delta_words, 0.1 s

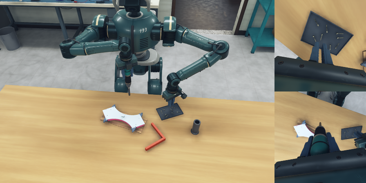R -87 859 968, 0 100 1, 93 0 38, 36. L 171 1071 927, 0 100 1, -85 1 -52, 9. Base. Camera 1123, -3 72 70, 100 4 0

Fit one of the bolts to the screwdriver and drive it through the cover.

R up 1 close 10 L right 1 down 6 near 2 open 1 B500500500
